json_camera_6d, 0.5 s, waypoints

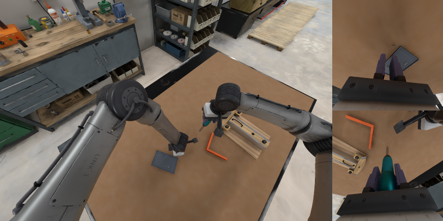R 205 38 528, -1 48 88, -100 0 -1, 34. L 59 231 661, 0 50 86, 10 86 -50, 14. Base. Head 0 60. Camera 766, 0 -50 -87
{"right": {"position": [0.205, 0.038, 0.528], "rotation": [0.005, 0.879, -0.478, -1.000, 0.002, -0.008], "gripper": 0.034}, "left": {"position": [0.059, 0.231, 0.661], "rotation": [0.995, -0.086, 0.055, 0.102, 0.859, -0.501], "gripper": 0.014}, "base": [0.000, 0.000, 0.000], "head": [0.001, 1.046]}

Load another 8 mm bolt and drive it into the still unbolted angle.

{"right": {"position": [0.205, 0.038, 0.528], "rotation": [0.005, 0.880, -0.475, -1.000, 0.005, -0.002], "gripper": 0.000}, "left": {"position": [0.059, 0.263, 0.684], "rotation": [0.954, -0.258, 0.154, 0.301, 0.828, -0.474], "gripper": 0.014}, "base": [0.000, 0.000, 0.001], "head": [0.002, 1.046]}
